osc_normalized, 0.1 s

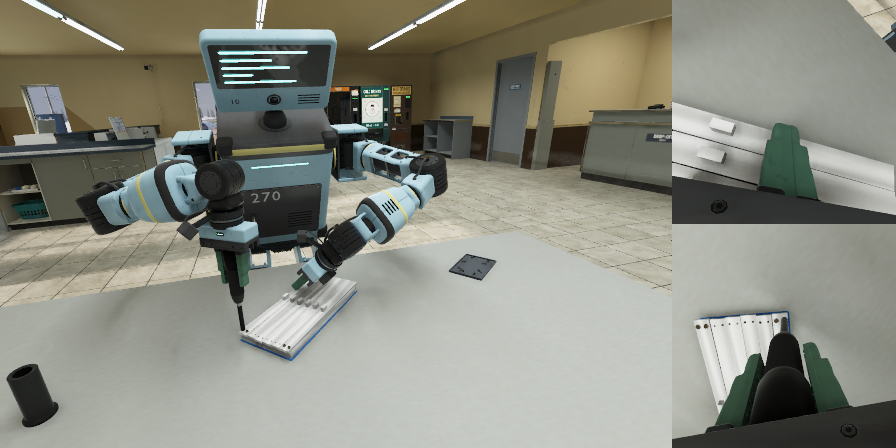R 526 -146 155, 0 -1 -100, -59 -81 1, 34. L 390 -4 41, -45 -55 -70, -77 64 -1, 0. Base. Camera 1173 -84 474, -92 23 -32, 25 97 -4

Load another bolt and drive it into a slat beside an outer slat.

[0.000, 0.004, 0.029, 0.000, 0.000, 0.000, 1.00, 0.000, 0.000, 0.000, 0.000, 0.000, 0.000, 1.00, 0.000, 0.000, 0.000]
